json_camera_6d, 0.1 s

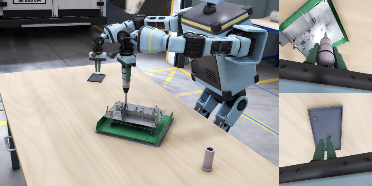R -287 -159 2194, -6 91 40, -100 -4 -4, 8. L -65 -73 1553, -2 91 42, -46 -38 80, 36. Base. Camera 1546, 6 -92 -39
{"right": {"position": [-0.287, -0.159, 2.194], "rotation": [0.021, 0.406, -0.914, -0.998, -0.043, -0.043], "gripper": 0.008}, "left": {"position": [-0.065, -0.073, 1.553], "rotation": [-0.888, 0.176, -0.424, -0.459, -0.380, 0.803], "gripper": 0.036}, "base": [0.000, 0.000, 0.000]}

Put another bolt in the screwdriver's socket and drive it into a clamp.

{"right": {"position": [-0.297, -0.158, 2.214], "rotation": [0.027, 0.454, -0.891, -0.998, -0.040, -0.050], "gripper": 0.018}, "left": {"position": [-0.064, -0.074, 1.552], "rotation": [-0.888, 0.177, -0.424, -0.459, -0.380, 0.803], "gripper": 0.000}, "base": [0.000, 0.000, 0.000]}
